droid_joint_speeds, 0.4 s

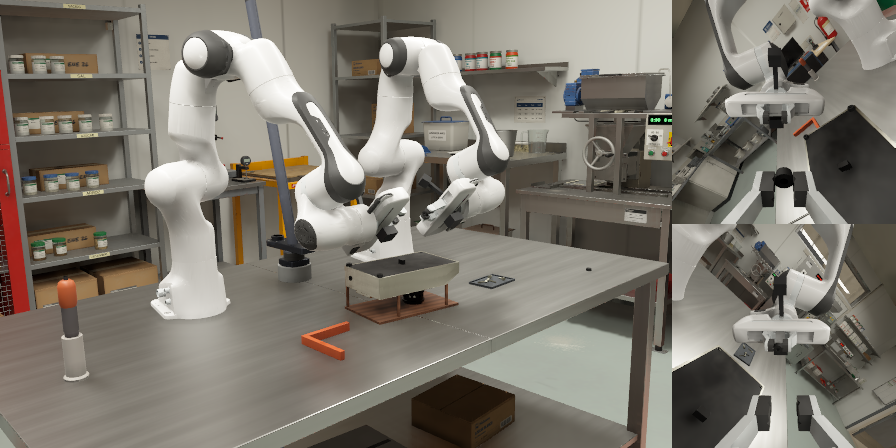R joints 24 9 -3 145 109 81 -20, 445 -19 1004, 0 100 0, 70 0 71, 21. L joints -3 5 13 150 97 82 -20, 440 101 997, 0 -100 -6, -70 4 -71, 15. Camera 1541 -1150 1297, -75 64 -19, 65 76 -3

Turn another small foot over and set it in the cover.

[0.00, 0.00, 0.00, 0.00, 0.00, 0.00, 0.00, 0.74, 0.15, 0.11, 0.15, -0.13, 0.29, -0.06, -0.03, 1.00]
